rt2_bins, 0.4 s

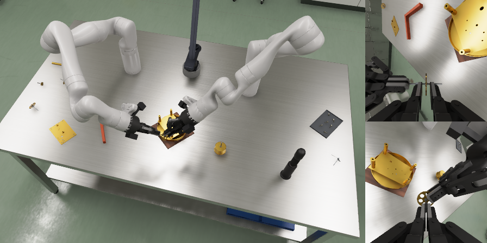R 549 -28 195, -29 65 -70, 31 76 57, 2. L 522 31 177, 30 -64 -71, -30 64 -71, 14. Camera 1139 257 1235, -54 -15 -83, -25 97 -1

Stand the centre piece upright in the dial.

0 128 128 128 128 128 128 255 118 142 138 126 131 124 94
